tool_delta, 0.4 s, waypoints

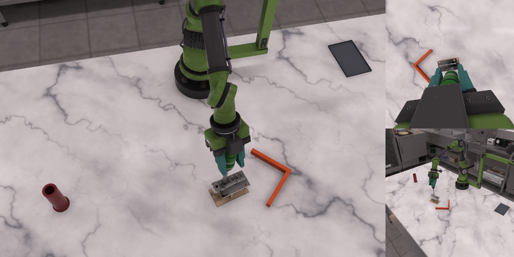R 94 894 418, 15 94 -30, -90 0 -44, 39. Camera 1096, 0 86 50, 100 0 0

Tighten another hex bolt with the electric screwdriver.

R496501509500501500462
